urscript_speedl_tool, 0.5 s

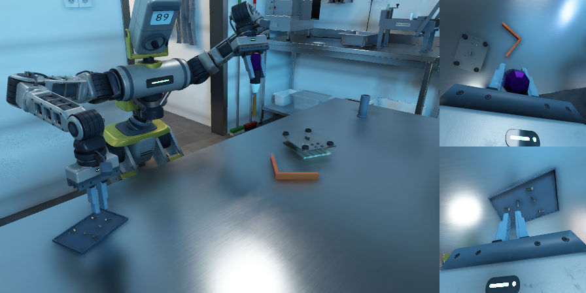R -293 470 718, 0 100 -1, -61 0 -79, 12. L 120 238 1125, 23 87 -44, -89 1 -46, 32. Base. Camera 521, 0 40 92, 100 0 0

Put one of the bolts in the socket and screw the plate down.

speedl(in_tool([0.006, 0.025, 0.027, 0.01, -0.01, 0.21]), a=5) # right
rq_move(227) # right
speedl(in_tool([0.000, 0.000, 0.000, 0.00, 0.00, 0.00]), a=5) # left
rq_move(203) # left
set_base([0.000, 0.000, 0.000])
